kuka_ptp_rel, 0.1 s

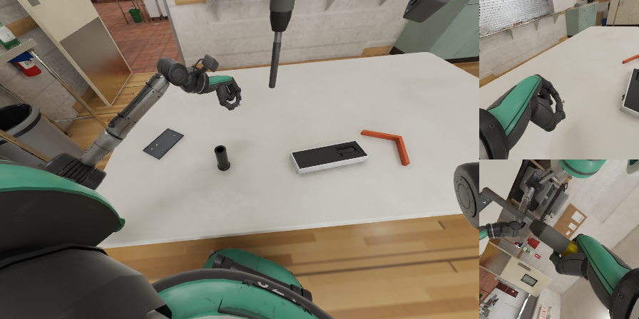R joints 77 13 -31 105 97 -64 -103, 445 121 510, 57 82 -11, -82 56 -7, 0, tips 37 65 102, 20 35 71, 5 34 71, -9 31 66, -22 30 63. L joints 35 50 -18 108 64 -62 31, 565 205 167, 6 -47 -88, -99 8 -11, 0, tips 18 -40 107, 19 -52 108, 7 -43 71, -10 -41 62, -21 -40 56. Torso joints 219. Base. Head 20 46. Camera 141 28 499, 53 24 -81, 34 -94 -5

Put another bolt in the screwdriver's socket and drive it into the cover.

L: PTP_REL {A1 -1.24, A2 -0.79, A3 1.25, A4 0.22, A5 2.78, A6 1.18, A7 -0.26}
L: GRIP(0.1)
